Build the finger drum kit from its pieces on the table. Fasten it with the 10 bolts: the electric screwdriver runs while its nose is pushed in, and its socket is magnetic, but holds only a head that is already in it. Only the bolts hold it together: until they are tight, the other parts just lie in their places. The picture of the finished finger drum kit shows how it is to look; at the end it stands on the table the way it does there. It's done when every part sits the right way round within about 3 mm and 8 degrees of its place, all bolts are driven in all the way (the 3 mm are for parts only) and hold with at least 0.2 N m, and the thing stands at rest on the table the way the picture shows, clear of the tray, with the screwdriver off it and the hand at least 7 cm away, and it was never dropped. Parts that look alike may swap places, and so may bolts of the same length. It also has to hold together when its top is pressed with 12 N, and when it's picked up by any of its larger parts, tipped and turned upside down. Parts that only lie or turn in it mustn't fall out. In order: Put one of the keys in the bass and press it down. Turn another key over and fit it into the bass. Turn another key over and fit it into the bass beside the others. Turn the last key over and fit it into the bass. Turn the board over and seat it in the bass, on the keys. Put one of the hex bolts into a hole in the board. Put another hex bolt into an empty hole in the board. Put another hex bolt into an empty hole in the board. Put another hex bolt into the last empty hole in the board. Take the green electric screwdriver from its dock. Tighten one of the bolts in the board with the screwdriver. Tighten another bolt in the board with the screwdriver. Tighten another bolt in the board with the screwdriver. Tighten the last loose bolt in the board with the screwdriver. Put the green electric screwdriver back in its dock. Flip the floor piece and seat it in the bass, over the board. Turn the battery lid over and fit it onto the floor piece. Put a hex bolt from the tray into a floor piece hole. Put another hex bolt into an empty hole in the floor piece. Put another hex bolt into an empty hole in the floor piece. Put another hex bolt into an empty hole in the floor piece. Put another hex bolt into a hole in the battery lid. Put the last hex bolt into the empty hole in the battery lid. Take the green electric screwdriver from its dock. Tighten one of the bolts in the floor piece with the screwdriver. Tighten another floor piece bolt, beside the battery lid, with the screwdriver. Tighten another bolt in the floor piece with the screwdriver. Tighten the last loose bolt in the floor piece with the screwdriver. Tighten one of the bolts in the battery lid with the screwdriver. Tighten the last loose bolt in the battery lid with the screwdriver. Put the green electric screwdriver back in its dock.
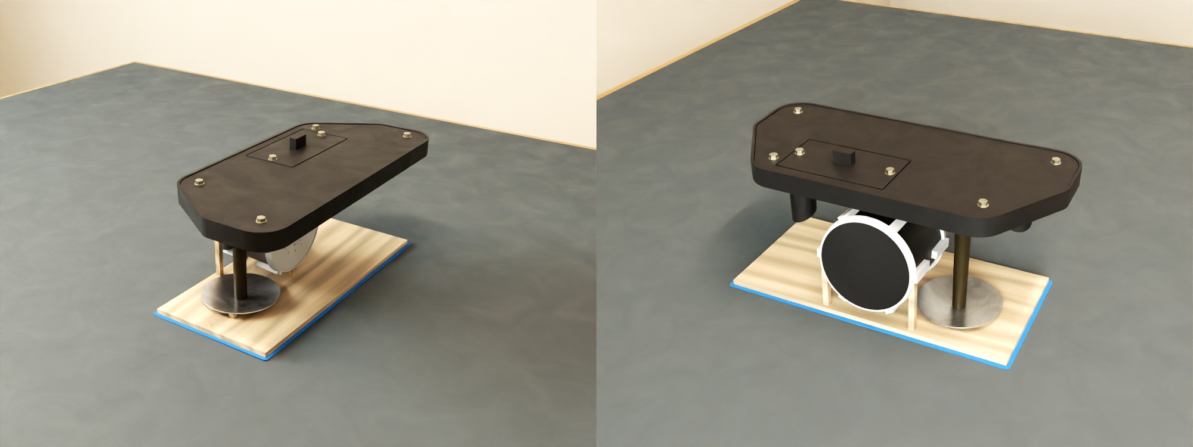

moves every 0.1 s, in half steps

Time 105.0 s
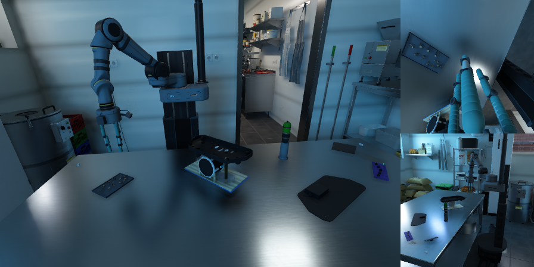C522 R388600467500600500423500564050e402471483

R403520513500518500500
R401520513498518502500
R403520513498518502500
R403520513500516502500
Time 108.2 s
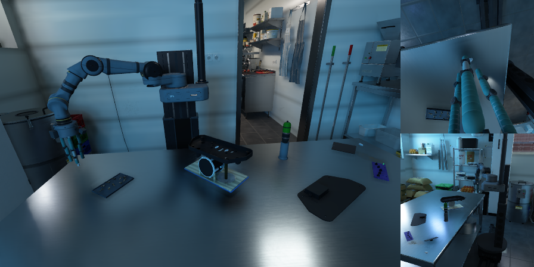C522 R330617475500600500448500585042e369504497

R498512500500508500500
R498510500500510500500
R498510500500508500500
R498510498500508500500
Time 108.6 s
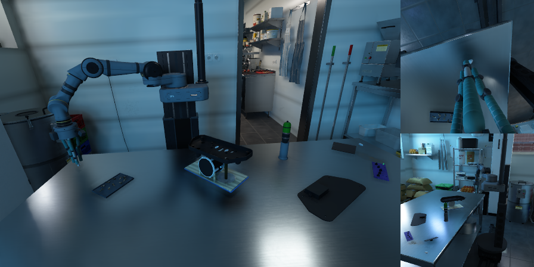C522 R330619475500600500454500589022e368506497

R498510498500508500500
R500512500500510500500
R500512500500510500500
R498510498500508500500
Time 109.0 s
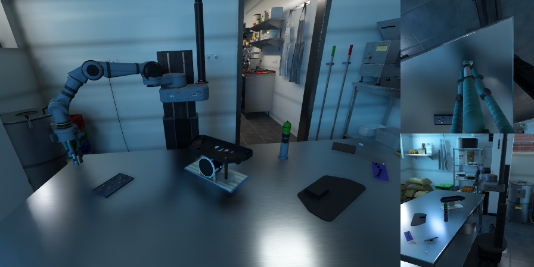C522 R330621475500600500460500592022e368509497

R498510498
R500510500
R500508500
R500508500
